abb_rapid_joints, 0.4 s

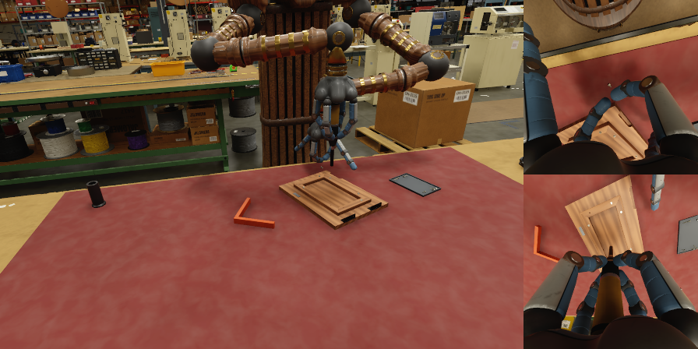R joints 33 78 -86 102 78 -96 24, 668 -77 240, 1 -1 -100, 71 71 0, 25, tips 0 -23 178, 22 -3 178, 2 22 178, -21 4 178. L joints 26 67 -112 119 59 -84 41, 439 -23 36, 0 0 -100, -53 85 0, 7, tips 0 13 163, 144 0 159, 0 -13 163, -146 0 157. Torso joints 361. Base. Camera 1594 -454 589, -89 13 -44, 17 98 -5
T_ROB_R: MoveAbsJ [32.6,78.2,-86.3,102.5,78.0,-96.3,23.6], vmax, fine, tool0;
T_ROB_R: g_MoveTo 24.5;
T_ROB_R: Set_thumb [0.0,-22.6,178.4];
T_ROB_R: Set_index [22.0,-2.6,177.6];
T_ROB_R: Set_middle [2.3,21.6,177.9];
T_ROB_R: Set_ring [-21.1,4.0,178.3];
T_ROB_L: MoveAbsJ [26.4,66.6,-111.8,118.6,58.8,-83.6,40.8], vmax, fine, tool0;
T_ROB_L: g_MoveTo 6.9;
T_ROB_L: Set_thumb [0.0,13.2,163.0];
T_ROB_L: Set_index [144.1,0.3,159.3];
T_ROB_L: Set_middle [0.1,-13.2,163.0];
T_ROB_L: Set_ring [-146.2,0.0,157.4];
Set_torso [361.1];
Set_base [0.0,0.0,0.0];

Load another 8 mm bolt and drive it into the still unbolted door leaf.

T_ROB_R: MoveAbsJ [32.6,78.5,-86.1,102.5,78.3,-96.5,23.7], vmax, fine, tool0;
T_ROB_R: g_MoveTo 10.0;
T_ROB_R: Set_thumb [-2.0,4.4,161.4];
T_ROB_R: Set_index [-11.5,-0.8,155.1];
T_ROB_R: Set_middle [-1.6,-13.3,154.9];
T_ROB_R: Set_ring [18.8,-1.9,148.3];
T_ROB_L: MoveAbsJ [26.7,64.6,-113.5,116.8,56.1,-82.6,46.1], vmax, fine, tool0;
T_ROB_L: g_MoveTo 6.5;
T_ROB_L: Set_thumb [0.0,13.3,163.1];
T_ROB_L: Set_index [146.4,0.3,157.1];
T_ROB_L: Set_middle [0.1,-12.9,163.1];
T_ROB_L: Set_ring [-146.3,0.0,157.6];
Set_torso [358.3];
Set_base [0.1,-0.1,0.0];
